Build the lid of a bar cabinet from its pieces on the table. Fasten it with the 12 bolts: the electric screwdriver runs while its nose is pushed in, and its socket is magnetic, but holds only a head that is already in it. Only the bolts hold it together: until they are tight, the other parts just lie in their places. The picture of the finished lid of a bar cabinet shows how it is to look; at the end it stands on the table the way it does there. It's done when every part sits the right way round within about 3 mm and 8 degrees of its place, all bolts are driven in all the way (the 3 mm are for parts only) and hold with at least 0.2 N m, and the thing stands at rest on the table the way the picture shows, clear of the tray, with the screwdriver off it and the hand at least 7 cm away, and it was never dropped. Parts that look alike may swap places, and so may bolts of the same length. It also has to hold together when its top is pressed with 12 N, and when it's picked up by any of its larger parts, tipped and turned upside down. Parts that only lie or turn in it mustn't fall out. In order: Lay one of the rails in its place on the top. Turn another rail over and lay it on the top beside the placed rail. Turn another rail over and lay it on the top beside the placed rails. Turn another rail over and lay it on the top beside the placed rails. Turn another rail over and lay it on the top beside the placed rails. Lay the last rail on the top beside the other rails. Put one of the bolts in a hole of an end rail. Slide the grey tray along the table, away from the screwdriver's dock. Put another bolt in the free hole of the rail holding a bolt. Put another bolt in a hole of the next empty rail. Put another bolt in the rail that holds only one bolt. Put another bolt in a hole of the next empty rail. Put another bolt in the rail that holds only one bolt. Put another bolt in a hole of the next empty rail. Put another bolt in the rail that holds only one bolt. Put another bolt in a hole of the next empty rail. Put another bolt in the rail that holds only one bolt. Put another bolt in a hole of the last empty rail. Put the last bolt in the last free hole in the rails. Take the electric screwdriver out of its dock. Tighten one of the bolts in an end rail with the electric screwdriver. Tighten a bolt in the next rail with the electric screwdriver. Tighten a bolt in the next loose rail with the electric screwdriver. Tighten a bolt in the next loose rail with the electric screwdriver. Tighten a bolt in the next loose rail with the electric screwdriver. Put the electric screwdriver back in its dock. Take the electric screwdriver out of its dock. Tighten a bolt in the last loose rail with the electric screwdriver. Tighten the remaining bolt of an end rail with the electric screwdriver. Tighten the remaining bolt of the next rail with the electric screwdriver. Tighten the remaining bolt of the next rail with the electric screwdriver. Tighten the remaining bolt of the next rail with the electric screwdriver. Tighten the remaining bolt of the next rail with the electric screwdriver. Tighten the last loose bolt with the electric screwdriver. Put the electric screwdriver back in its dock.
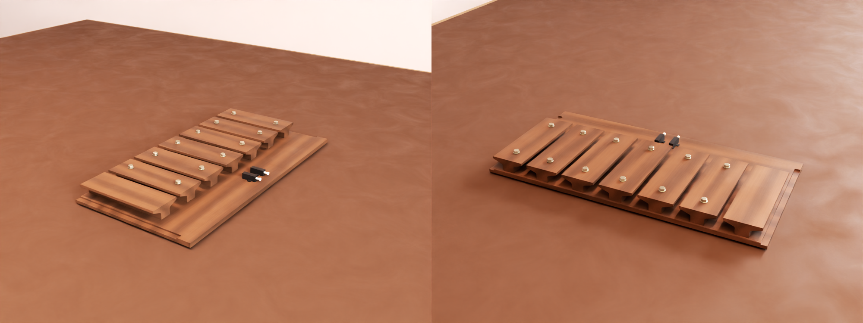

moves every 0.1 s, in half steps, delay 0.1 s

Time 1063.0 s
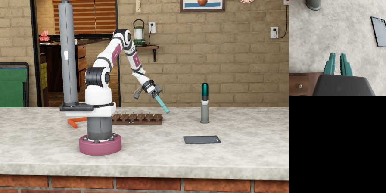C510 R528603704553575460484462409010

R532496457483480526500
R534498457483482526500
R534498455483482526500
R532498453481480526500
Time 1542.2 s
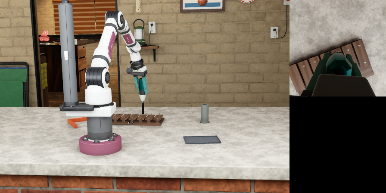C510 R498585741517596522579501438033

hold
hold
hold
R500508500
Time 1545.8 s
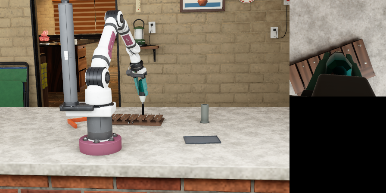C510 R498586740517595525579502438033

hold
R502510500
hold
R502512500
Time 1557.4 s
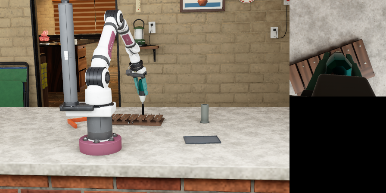C510 R498586740517595526579502439033

R516504497501500514500
R522504496502502518500
R524506495502502520500
R526506497502500520500
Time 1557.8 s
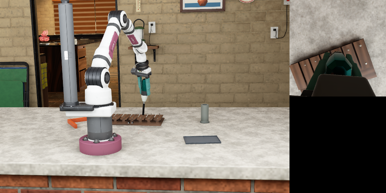C510 R502586740504596528578515439033

R526506497500500520500
R527508495502500520500
R526510495502500520500
R524508495501500516500
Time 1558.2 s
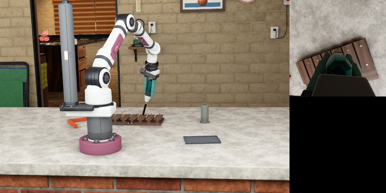C510 R506587739486595529574529440033

R520506496500500512500
R514502499499500506500
R509494502498500502500
R504482501500496498500
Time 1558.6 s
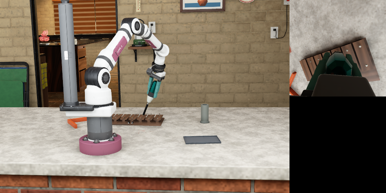C510 R509588739479593530572535440033

R500472502501492494500
R496472503502482487500
R494476503503474483500
R494484501502470481500
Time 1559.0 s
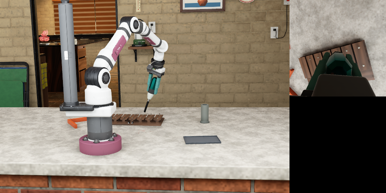C510 R509583739483594528581529449033

R494488501504470479500
R493490504504468479500
R493492504502468479500
R494494503502470479500
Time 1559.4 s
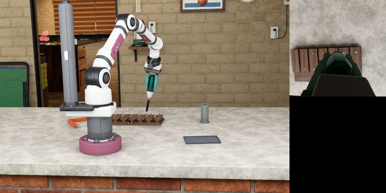C510 R508581740492596527594516470033

R495498505504470479500
R497496505502472481500
R496494503501478485500
R496498503502486489500
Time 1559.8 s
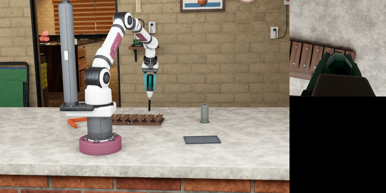C510 R507580741499596528599504490033

R498502500501492494500
hold
R500500500500498500500
hold
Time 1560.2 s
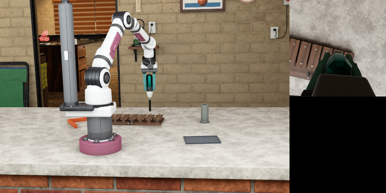C510 R507581742501596528600501494033

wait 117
R500498498
R501500496
R505500493
R505502493
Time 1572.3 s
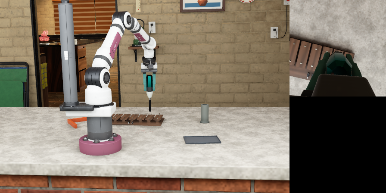C510 R507581741501596528600501494033

R505502495
R503502495
R503502495
R502504498
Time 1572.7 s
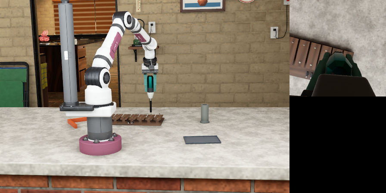C510 R508582740501596528600501494033

R500504500
R500504500
hold
R500502500
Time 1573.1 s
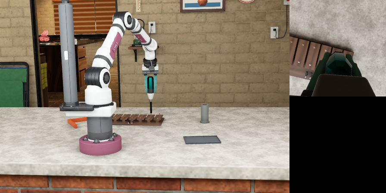C510 R508583740501596528600501494033

R498502500
R500502498
R500502498
hold
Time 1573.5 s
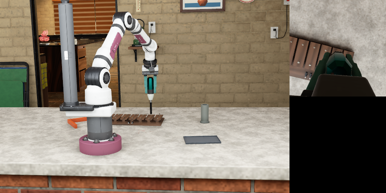C510 R508584740501596528600501494033

hold
hold
hold
hold
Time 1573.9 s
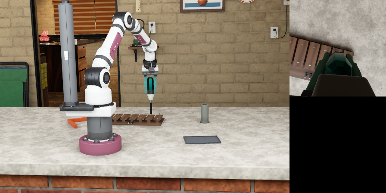C510 R508584740501596528600501494033

hold
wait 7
R502498500
hold
R502500502
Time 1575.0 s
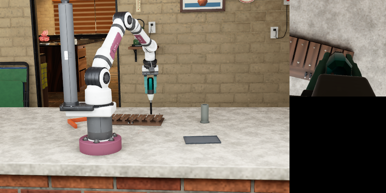C510 R508584740501596528600501494033

R500502502
R500504500
R500506498
R500506500
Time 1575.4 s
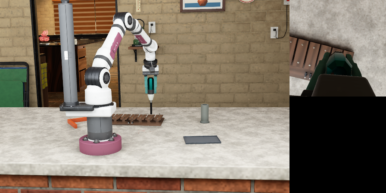C510 R509584740500596528600501494033

R500506500
R500508500
hold
R498506500
